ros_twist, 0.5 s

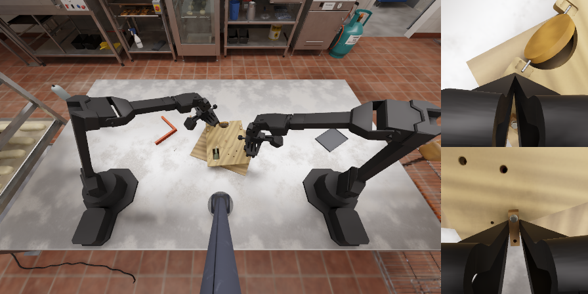R 236 -129 808, 0 3 -100, 98 -21 -1, 8. L 403 39 809, 21 -27 -94, -79 -61 0, 0. Head 0 60. Camera -93 0 1412, 50 0 -87, 0 -100 0

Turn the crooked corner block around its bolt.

right_twist: {linear: {x: 0.000, y: 0.000, z: 0.000}, angular: {x: 0.00, y: 0.00, z: 0.00}}
right_gripper: {position: 0.000}
left_twist: {linear: {x: 0.000, y: 0.000, z: 0.000}, angular: {x: 0.00, y: 0.00, z: 0.00}}
left_gripper: {position: 0.000}
head: {pan: 0.00, tilt: 0.00}
